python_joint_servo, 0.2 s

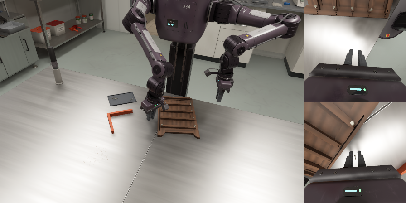R joints 89 -9 -127 52 -65 21 -85, 537 -3 773, -5 -11 -99, 87 -50 1, 14. L joints 95 73 -107 124 -78 -6 -115, 365 300 862, 0 0 -100, -97 -26 0, 16. Torso joints 701. Base. Camera 1314 248 1490, -76 -24 -60, -33 94 4
right.servo_j([1.547, -0.162, -2.215, 0.902, -1.142, 0.365, -1.491])
right.gripper.move(0.014)
left.servo_j([1.658, 1.277, -1.876, 2.158, -1.370, -0.109, -2.014])
left.gripper.move(0.016)
torso.move(0.701)
base.move(0.000, 0.000, 0.000)

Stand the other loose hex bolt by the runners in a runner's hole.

right.servo_j([1.546, -0.163, -2.215, 0.902, -1.142, 0.365, -1.491])
right.gripper.move(0.000)
